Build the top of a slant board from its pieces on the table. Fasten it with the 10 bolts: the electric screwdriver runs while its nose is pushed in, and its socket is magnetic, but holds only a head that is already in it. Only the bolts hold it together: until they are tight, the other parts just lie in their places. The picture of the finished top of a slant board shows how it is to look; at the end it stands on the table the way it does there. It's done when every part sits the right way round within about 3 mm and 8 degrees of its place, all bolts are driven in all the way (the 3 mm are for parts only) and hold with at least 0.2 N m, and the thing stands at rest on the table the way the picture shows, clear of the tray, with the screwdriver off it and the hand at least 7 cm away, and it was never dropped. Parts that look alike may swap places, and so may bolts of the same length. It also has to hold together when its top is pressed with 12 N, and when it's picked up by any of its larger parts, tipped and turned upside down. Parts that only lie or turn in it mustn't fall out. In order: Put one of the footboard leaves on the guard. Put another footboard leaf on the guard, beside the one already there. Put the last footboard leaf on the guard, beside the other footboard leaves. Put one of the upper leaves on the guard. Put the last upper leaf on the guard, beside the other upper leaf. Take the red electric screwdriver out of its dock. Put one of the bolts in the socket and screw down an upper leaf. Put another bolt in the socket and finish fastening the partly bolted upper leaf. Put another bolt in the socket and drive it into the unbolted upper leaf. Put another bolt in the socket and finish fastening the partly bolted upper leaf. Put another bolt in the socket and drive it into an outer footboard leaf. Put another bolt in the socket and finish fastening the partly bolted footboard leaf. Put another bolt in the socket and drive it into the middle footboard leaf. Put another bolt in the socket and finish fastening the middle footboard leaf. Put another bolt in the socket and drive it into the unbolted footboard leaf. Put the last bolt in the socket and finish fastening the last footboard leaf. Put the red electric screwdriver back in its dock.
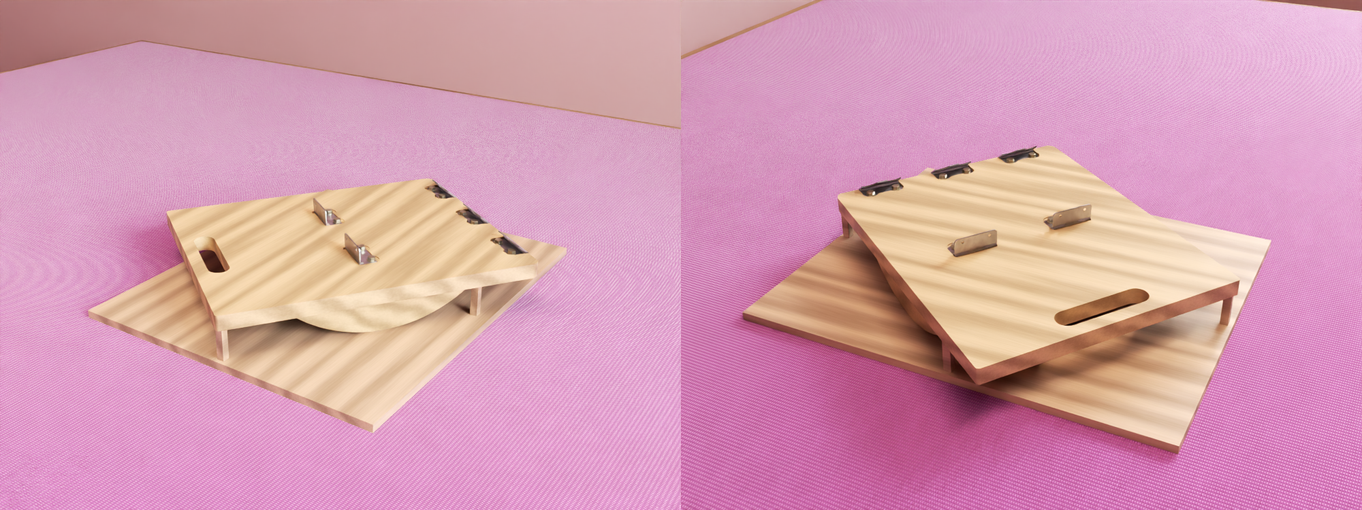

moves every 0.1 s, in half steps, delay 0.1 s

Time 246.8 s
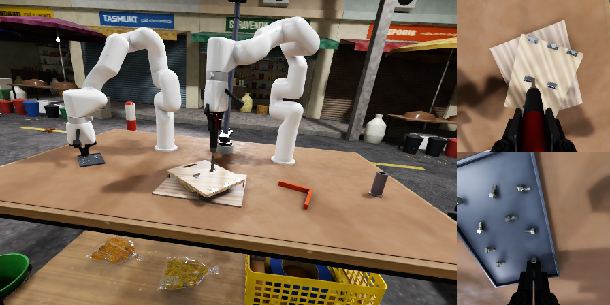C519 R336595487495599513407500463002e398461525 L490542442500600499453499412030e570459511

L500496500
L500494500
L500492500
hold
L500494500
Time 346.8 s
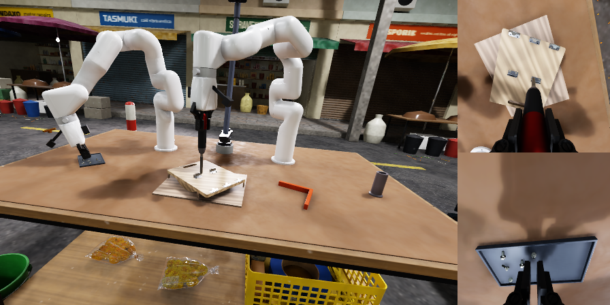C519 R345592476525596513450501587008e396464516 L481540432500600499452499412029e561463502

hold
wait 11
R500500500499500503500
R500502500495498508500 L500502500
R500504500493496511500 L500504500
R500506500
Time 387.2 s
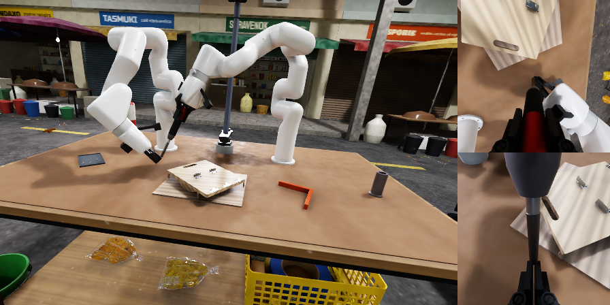C519 R433581452560576527541500409002e409463513 L454539461462590481460465415029e570459515

hold
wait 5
R500500500502500499514 L500500500
R500500500502500499503
R500500500500500500500
R497496499 L504494500
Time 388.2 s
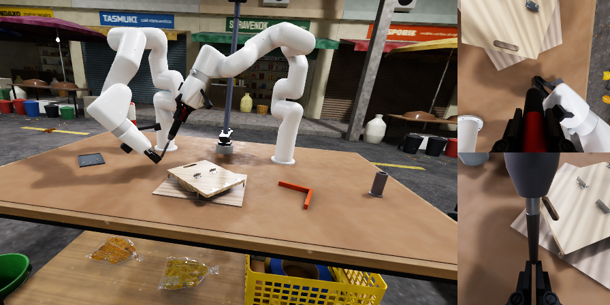C519 R433581452560575528542500409009e409463513 L455539461462591481460465415029e570459515

R493492497501502502500 L509486499500500500500
R484486496505508504500 L524478490501500497500
R476482496510514508500 L541474480503500493500
R470482497514524512500 L562472467505500490500
R469486500520536518500 L579478457507500484500
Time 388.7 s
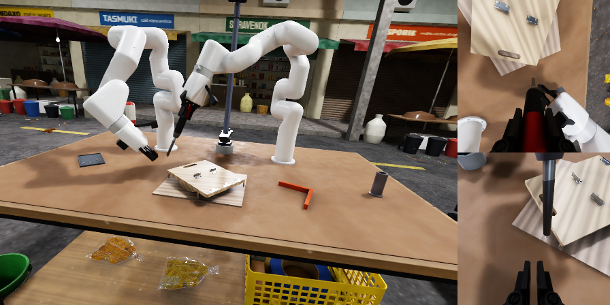C519 R429577451558577527534507406008e409462515 L461535458465592482459468415029e573458516

R465492505527544521500 L594482446509498483500
R468496505527548521500 L596484447510500482500e523500495
R466498509528550523500 L600492445509500480500
R466496506527550521500 L598496441509500480500
R466496506526552519500 L598502441509500480500
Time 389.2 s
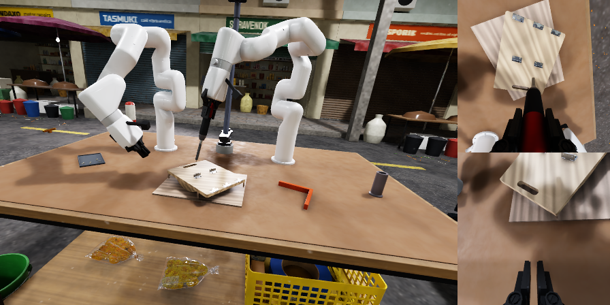C519 R420576452553582522488533406008e411460520 L487532444481598490454482413029e580458517

R467498508524552521500 L596504442509500480500
R469498507524552521500 L588510449509500483500
R469498507523554519500 L578520455507498484500
R465500507523556519500 L561526466506498487500
R466500506522554517500 L536528478505500492500
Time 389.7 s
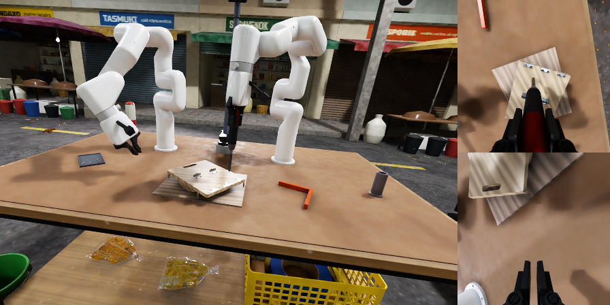C519 R411575454548586515439545435008e412459525 L510535430497600497453497412029e578458514

R468500505522554517500 L517522490
R465502505521556515500 L507520496
R467502503518556515500 L502510499499500498500
R465504507518558515500
R467502508518558515500
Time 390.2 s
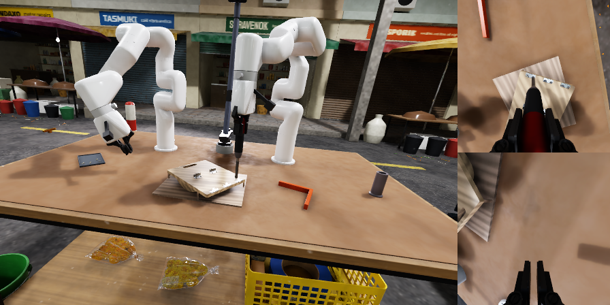C519 R402576456542590509411543485008e413458529 L514540428500600499453499412029e577458512

R466502506517558513500
R466502506516558511500
R467502508515558510500
R466502506515560510500
R468504505515560510500
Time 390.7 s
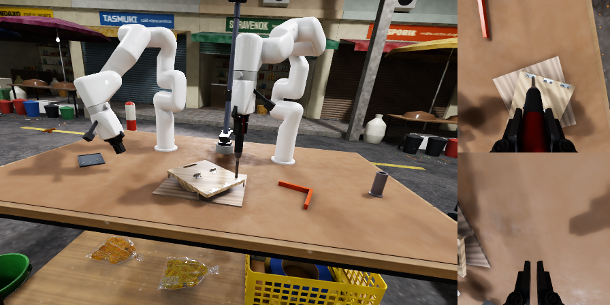C519 R393576458536593503415531541008e414458533 L513540428500600499453499412029e577458512

R469506507512560509500
R467506508511560507500
R466506506511560507500
R468506505511560507500
R468506505509560506500
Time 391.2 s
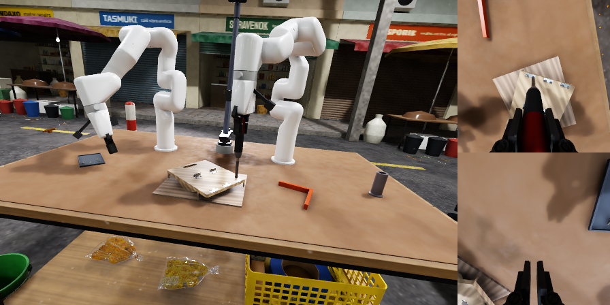C519 R385578460529596497445520581008e415458535 L513540428500600499453499412029e577458512

R468508505508560505500
R467508508507562503500
R467508508507562503500
R466508506505562501500
R468510505504560500500
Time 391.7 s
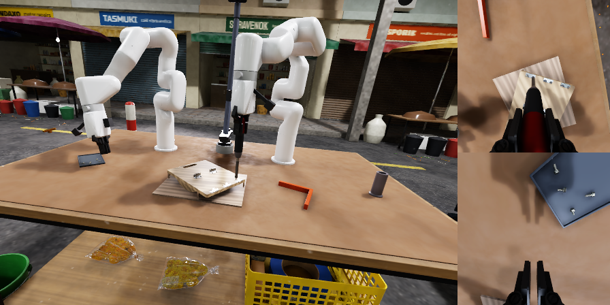C519 R375580462521597489505511599008e415458536 L513540428500600499453499412029e577458512

R469510507504562500500
R468510505504562500500
R468510505502562499500
R469510507501560497500
R467510508501562497500
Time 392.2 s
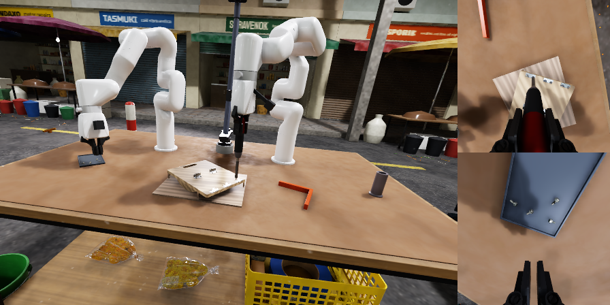C519 R366583463514597482559507580008e413458534 L513540428500600499453499412029e577458512

R468510505500562496500
R470512504497560495500
R468512505497562495500
R471512506497558495500
R475516506497550495500
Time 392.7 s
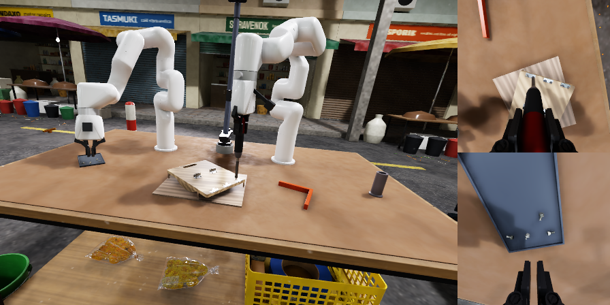C519 R358585465506597475594503534008e411458532 L513540428500600499453499412029e577458512

R480522505497540495500
R485524502498528497500
R491520501499516498500
R497516499
R499510498
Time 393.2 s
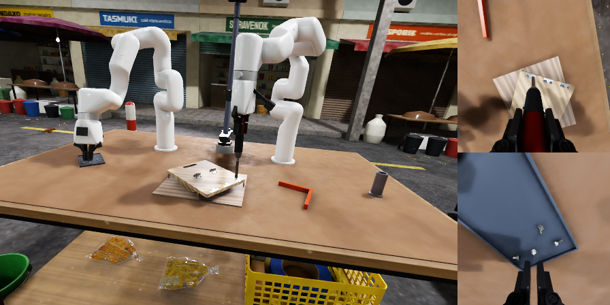C519 R353591466502596472600500506008e406459527 L513540428500600499453499412029e577458512

hold
R500500500
hold
hold
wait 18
R500500500505498501500 L500502500
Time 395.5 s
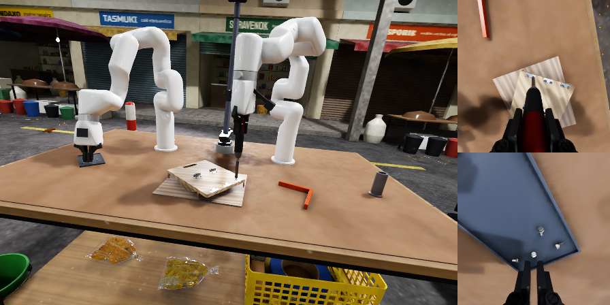C519 R353592466501596472600500506008e406460526 L513540428500600499453499412029e577458512

R499502498513496502500 L500504500
R499506498512496500500 L499506503
R500510500
R503510501 L500502500
R502508499 L499502498
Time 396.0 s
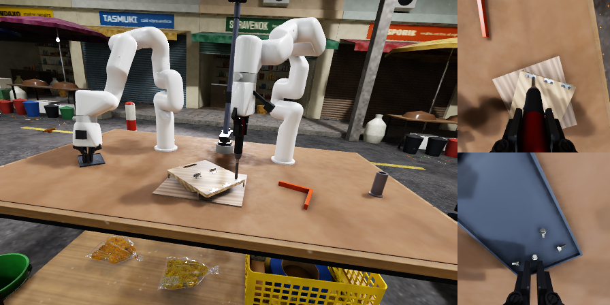C519 R353594466502598479600500508008e404460525 L513542428500600499453499412029e577458512

R500506500 L500504500
L500504500
L500506500
L500510500
L501510502
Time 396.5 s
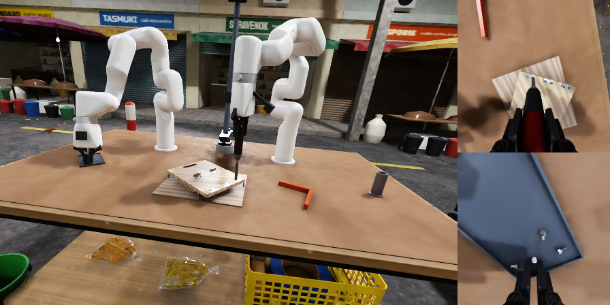C519 R353594466502598478600500508008e404461524 L513542428500600499453499412029e576458512

R500502500500500500495
hold
hold
hold
hold
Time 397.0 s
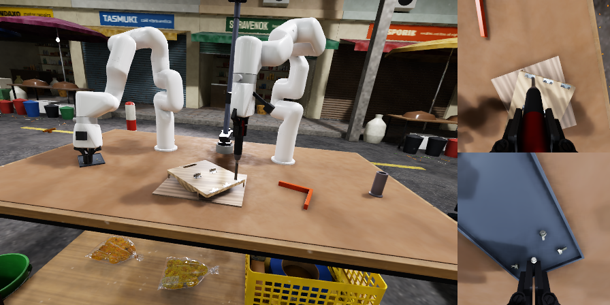C519 R353594466502598478600500508002e404461524 L513542428500600498453499412029e576458512

hold
hold
hold
hold
hold
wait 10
